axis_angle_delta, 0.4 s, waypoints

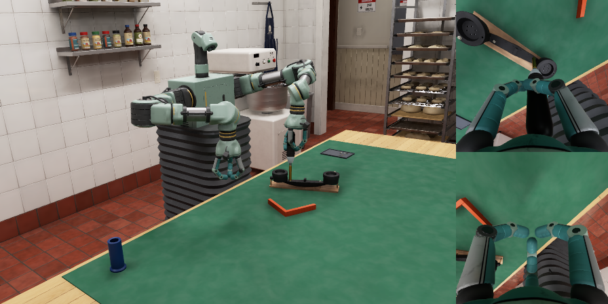R 448 -332 141, -1 0 -100, -100 -9 1, 12, tips 0 -14 132, 12 7 133, -12 7 133. L 509 17 168, 0 -12 -99, -7 -99 12, 30, tips 0 -9 137, -5 -17 142, -41 3 143. Base. Camera 1344 -1369 671, -62 72 -30, 76 64 -5

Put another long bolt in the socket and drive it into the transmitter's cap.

right position: 0.0 0.0 0.0; index: 0.0 0.0 0.0; middle: 0.0 0.0 0.0
left position: -1.1 1.9 -0.1; rotation: -0.88 -0.47 0.02 9.3; gripper: 1.5; thumb: 0.0 -0.9 -0.8; index: -2.2 3.3 -2.8; middle: 4.4 -0.2 -1.5
base: 0.0 0.0 0.0
